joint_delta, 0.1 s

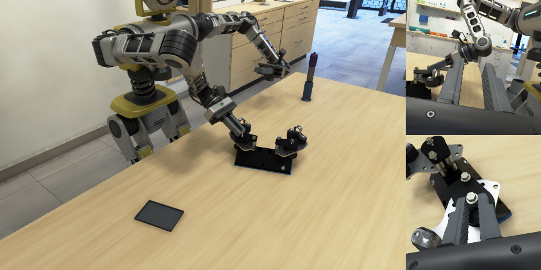R joints 103 0 -131 122 -149 88 142, 423 -11 105, 84 2 -54, 0 -100 -4, 13. L joints 42 87 -81 92 11 95 -132, 299 312 205, 0 -96 26, -100 -1 -4, 24. Torso joints 365. Base. Camera 919 -796 638, -55 66 -51, 77 64 0

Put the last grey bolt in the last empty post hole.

R500504501501499496500514 L500500500500500500501500
